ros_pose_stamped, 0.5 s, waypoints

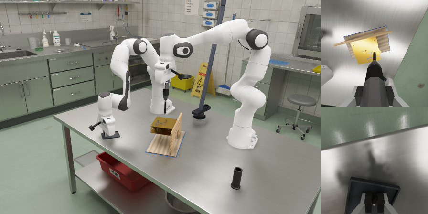R 622 -314 18, 2 -4 -100, -21 -98 3, 8. L 431 31 396, 1 -1 -100, 97 26 1, 33. Camera 1508 967 858, -68 -62 -39, -68 73 3
right_pose: {position: {x: 0.6220, y: -0.3145, z: 0.0182}, orientation: {x: 0.994, y: -0.106, z: 0.012, w: 0.017}}
right_gripper: {position: 0.0081}
left_pose: {position: {x: 0.4310, y: 0.0311, z: 0.3962}, orientation: {x: 0.610, y: 0.792, z: 0.000, w: 0.004}}
left_gripper: {position: 0.0325}

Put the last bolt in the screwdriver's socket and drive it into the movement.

right_pose: {position: {x: 0.6221, y: -0.3146, z: 0.0145}, orientation: {x: 0.994, y: -0.107, z: 0.012, w: 0.017}}
right_gripper: {position: 0.0091}
left_pose: {position: {x: 0.4309, y: 0.0309, z: 0.3972}, orientation: {x: 0.610, y: 0.792, z: 0.000, w: 0.005}}
left_gripper: {position: 0.0000}
